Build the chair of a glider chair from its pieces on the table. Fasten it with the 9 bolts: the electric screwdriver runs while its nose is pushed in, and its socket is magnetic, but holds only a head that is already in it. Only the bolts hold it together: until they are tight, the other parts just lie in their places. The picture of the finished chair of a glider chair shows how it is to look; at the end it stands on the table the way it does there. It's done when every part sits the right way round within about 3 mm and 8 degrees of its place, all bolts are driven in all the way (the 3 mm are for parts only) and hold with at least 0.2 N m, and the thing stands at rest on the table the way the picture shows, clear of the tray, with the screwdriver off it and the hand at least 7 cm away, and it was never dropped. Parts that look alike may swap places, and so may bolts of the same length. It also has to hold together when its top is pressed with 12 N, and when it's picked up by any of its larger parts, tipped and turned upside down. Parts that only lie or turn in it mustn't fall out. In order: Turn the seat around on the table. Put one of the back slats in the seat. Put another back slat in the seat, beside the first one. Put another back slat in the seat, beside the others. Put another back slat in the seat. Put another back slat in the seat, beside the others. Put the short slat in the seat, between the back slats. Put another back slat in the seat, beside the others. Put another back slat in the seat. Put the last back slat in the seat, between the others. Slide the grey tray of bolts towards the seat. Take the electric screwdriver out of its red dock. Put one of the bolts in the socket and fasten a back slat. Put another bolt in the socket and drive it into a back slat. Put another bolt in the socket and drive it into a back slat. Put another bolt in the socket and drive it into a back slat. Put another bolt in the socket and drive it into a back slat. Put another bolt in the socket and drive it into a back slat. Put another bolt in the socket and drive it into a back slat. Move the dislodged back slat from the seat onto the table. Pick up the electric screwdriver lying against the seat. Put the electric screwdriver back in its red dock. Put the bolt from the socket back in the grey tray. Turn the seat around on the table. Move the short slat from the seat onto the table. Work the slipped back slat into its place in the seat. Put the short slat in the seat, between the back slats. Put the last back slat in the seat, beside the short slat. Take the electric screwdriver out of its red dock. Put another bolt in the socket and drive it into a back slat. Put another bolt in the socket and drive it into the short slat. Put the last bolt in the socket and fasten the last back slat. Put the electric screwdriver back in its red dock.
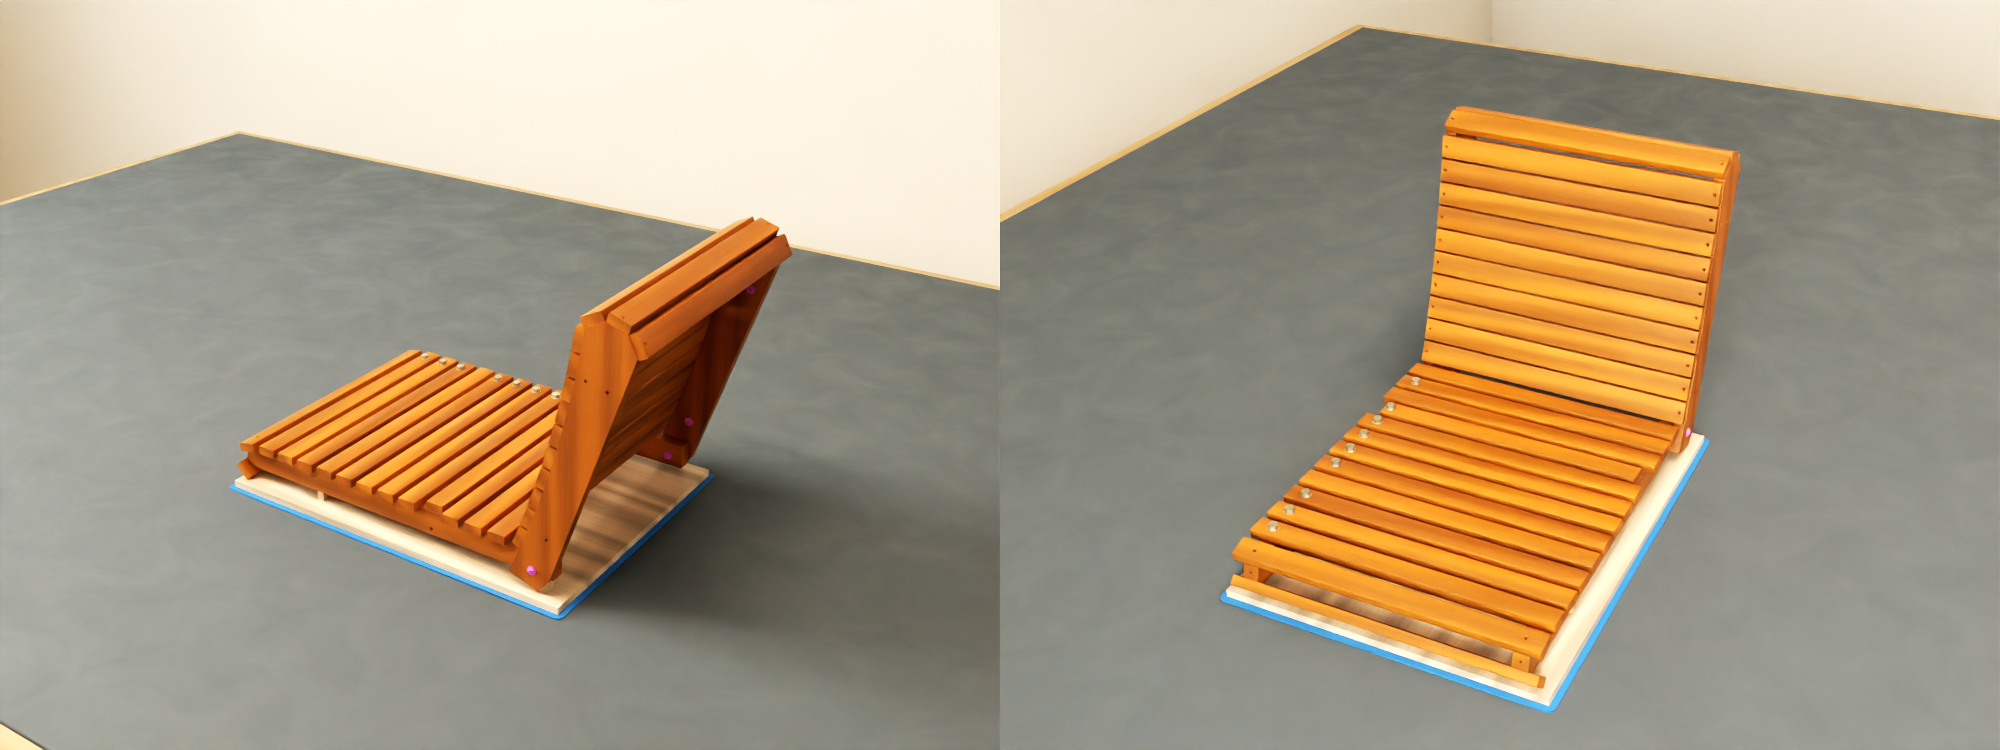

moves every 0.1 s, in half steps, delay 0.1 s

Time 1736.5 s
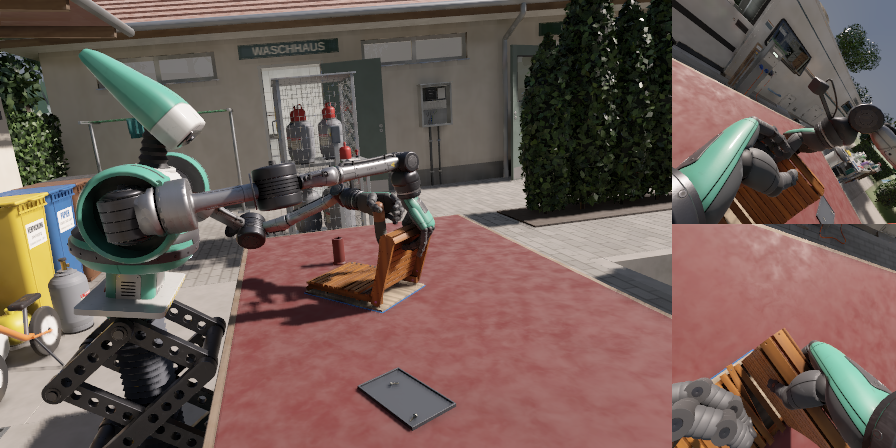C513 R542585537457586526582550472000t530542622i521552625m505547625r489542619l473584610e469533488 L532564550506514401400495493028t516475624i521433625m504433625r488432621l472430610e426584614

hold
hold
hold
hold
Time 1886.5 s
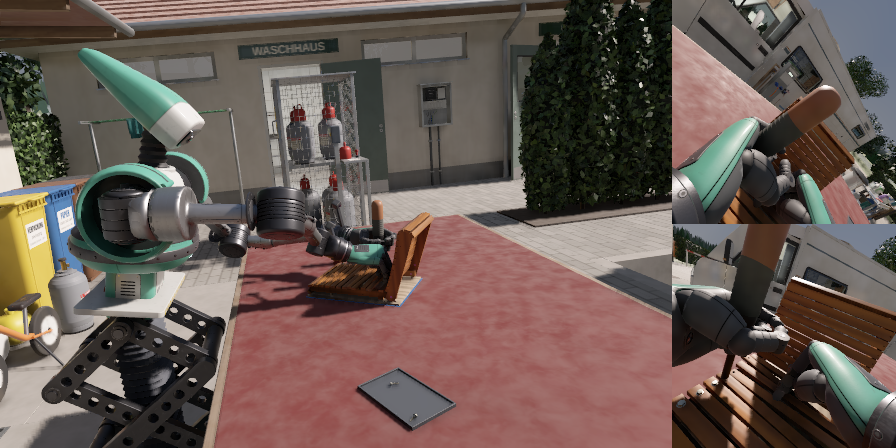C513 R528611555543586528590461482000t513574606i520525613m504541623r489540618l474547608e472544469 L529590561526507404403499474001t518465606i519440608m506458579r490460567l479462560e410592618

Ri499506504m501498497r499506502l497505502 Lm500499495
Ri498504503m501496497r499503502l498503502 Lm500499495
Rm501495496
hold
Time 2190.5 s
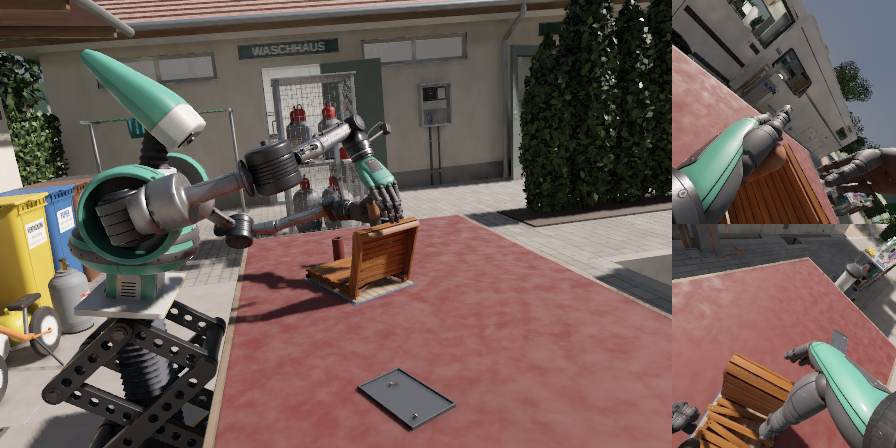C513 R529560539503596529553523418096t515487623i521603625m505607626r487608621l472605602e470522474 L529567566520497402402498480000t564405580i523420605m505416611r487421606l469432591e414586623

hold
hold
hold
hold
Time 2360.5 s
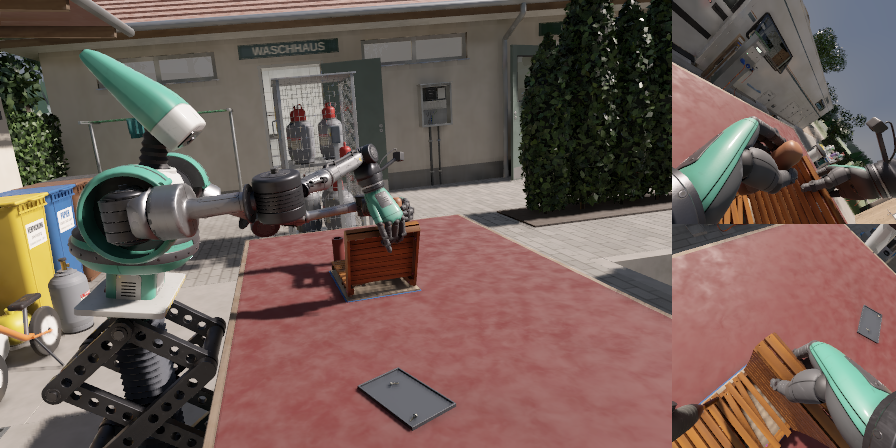C513 R531580540498588547548542423000t525546624i520566622m503551627r488555621l472603603e472535467 L541570574490499400400500510022t515474625i521437626m504437625r487435622l472432610e439574609

hold
hold
Rm502482490
hold
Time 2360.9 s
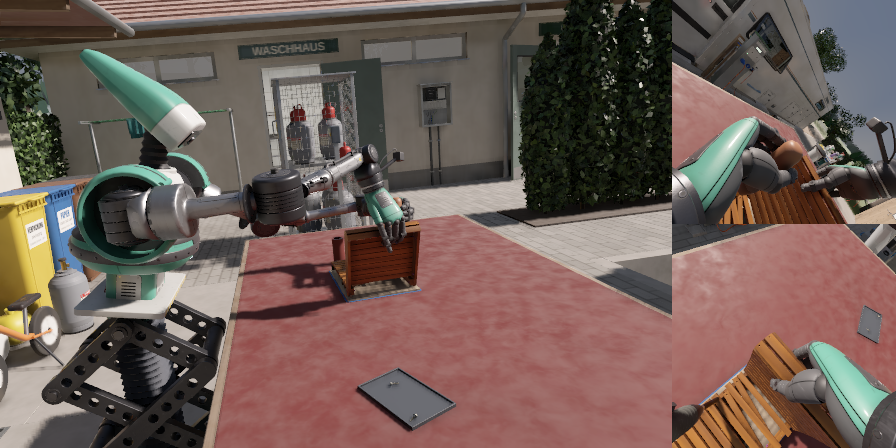C513 R532580540498588547548542423000t525545624i520566622m504552627r488555621l472603603e472535467 L541570574490499400400500510022t515474625i521437626m504437625r487435622l472432610e439574609

Rm502485491
Rm502483491
Rt498543473
Rr501498499
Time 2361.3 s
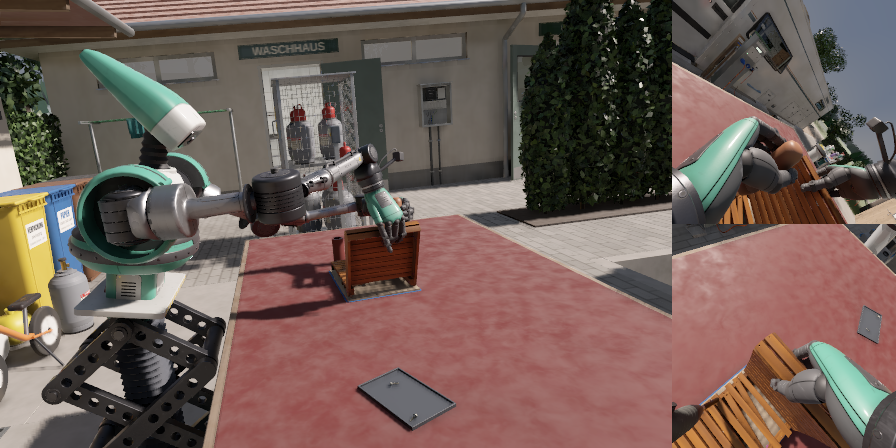C513 R532580540498589546548541423000t525545624i520567622m503551626r487555621l472603603e472535467 L541570574490499400400500510021t515473625i521437626m504437625r487435622l472433610e439574609

hold
hold
Rr500499499
hold
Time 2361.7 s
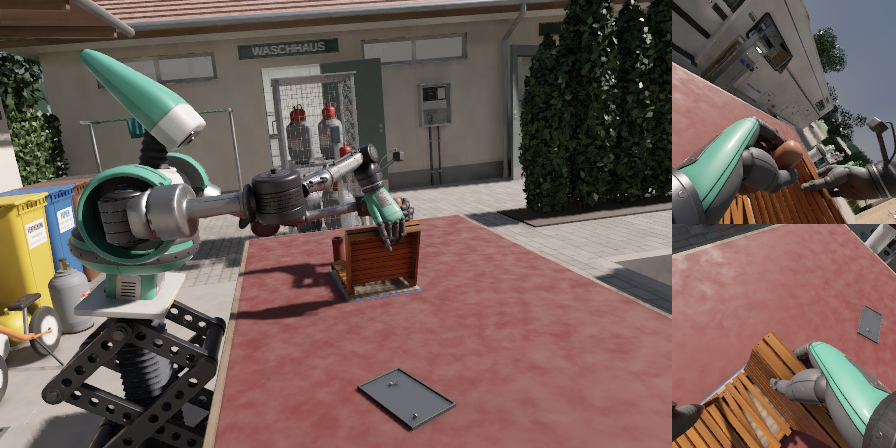C513 R531580540498588547548542423000t525546624i520566622m504552627r488554620l472603603e472535467 L541570574490499400400500510022t515474625i521437626m504437625r487435622l472432610e439574609

Rt497542473m501484491r500498499
Rt497541473m501486491
Rt497542473m502481490
hold
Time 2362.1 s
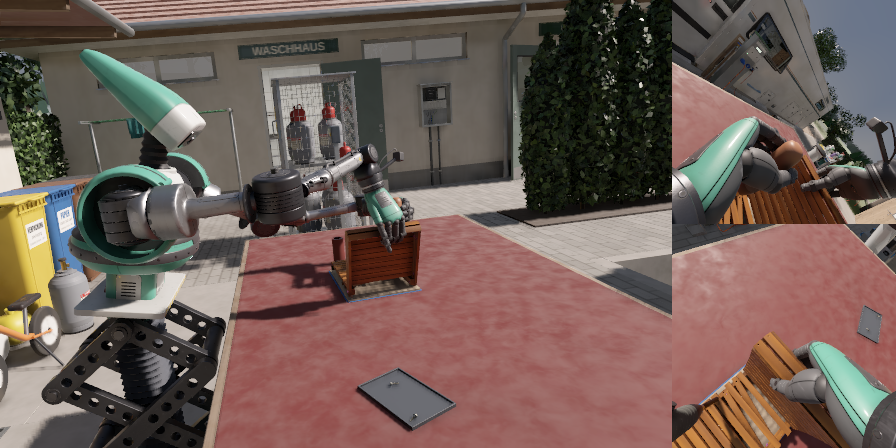C513 R531580540497588547548542423000t526546624i520566622m505553627r488552619l472603603e472535467 L541570574490499400400500510022t515474625i521437626m504437625r487435622l472432610e439574609

Rm500480491r500501501
Rm502482491
Rr500502501
hold
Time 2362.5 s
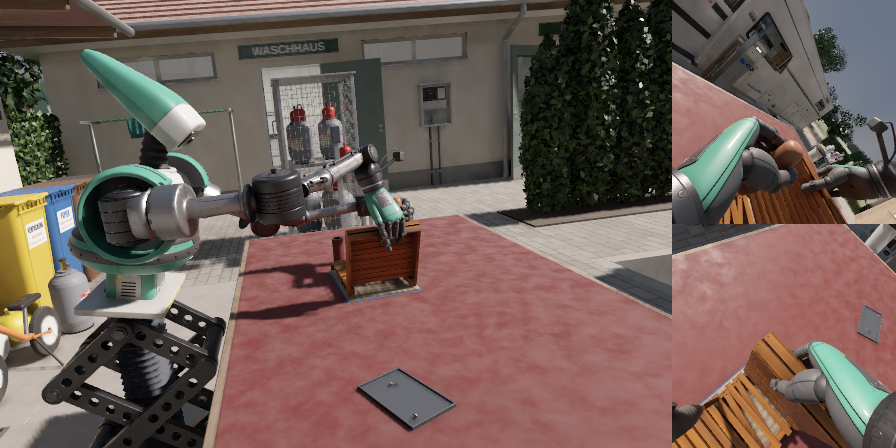C513 R531580540498588547548542423000t525545624i520567622m503551627r488554621l472603603e472535467 L541570574490499400400500510021t515473625i521437626m504437625r487435622l472433610e439574609

hold
hold
hold
Rr500499500
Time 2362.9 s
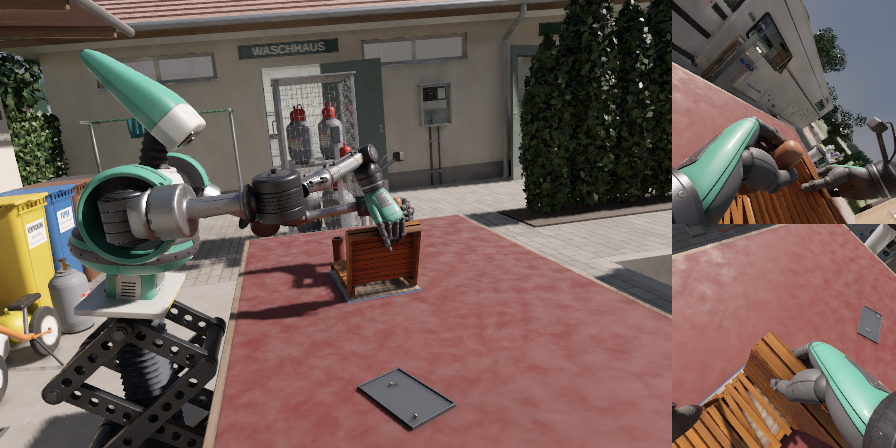C513 R532580540498589547548542423000t525545624i520567622m504552627r488554620l472603603e472535467 L541570574490499400400500510021t515473625i521437626m504437625r487435622l472433610e439574609

Rm502481490
hold
Rt498542473m502483490r500502500
Rt498543473m503482491r500502500
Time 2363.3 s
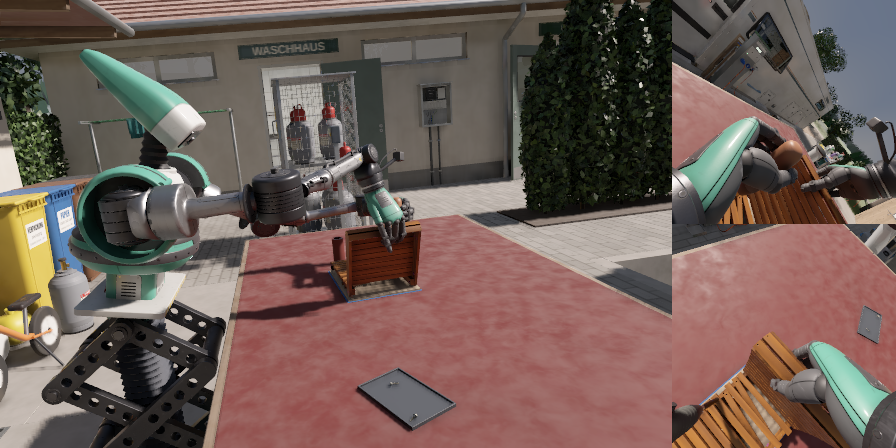C513 R532580540498588547548542423000t524545624i520566622m503552627r488554621l472603603e472535467 L541570574490499400400500510021t515474625i521437626m504437625r487435622l472432610e439574609

Rm503482491r500501500
Rr501496498
Rm503482490
hold
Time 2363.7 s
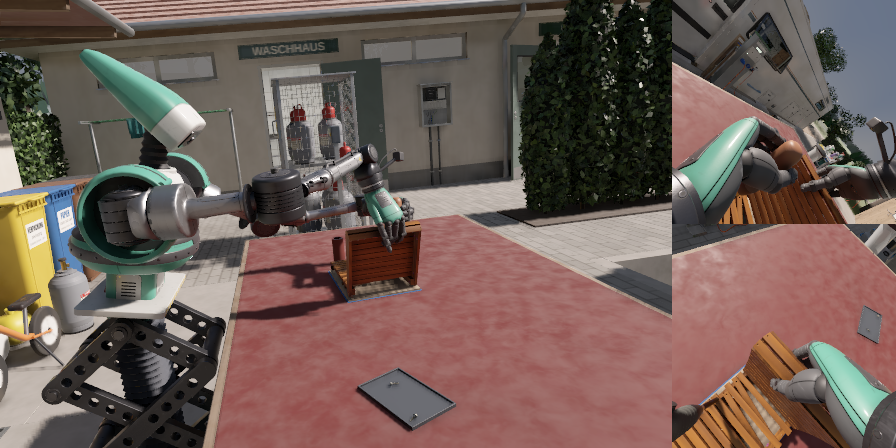C513 R531580540498588547548542423000t525545624i520566622m503552627r488556621l472603603e472535467 L541570574490499400400500510021t515473625i521437626m504437625r487435622l472433610e439574609

hold
hold
hold
Rr500498500
